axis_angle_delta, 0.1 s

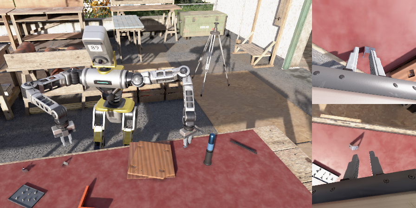R 457 -121 142, 0 0 -100, -63 78 0, 26. L 244 568 28, -1 0 -100, 70 -72 -1, 26. Base. Camera 1341 496 1005, -84 -10 -53, -12 99 0

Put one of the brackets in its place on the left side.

right position: 0.0 0.0 0.0
left position: 0.0 0.0 0.0; gripper: 0.0
base: 0.0 0.0 0.0
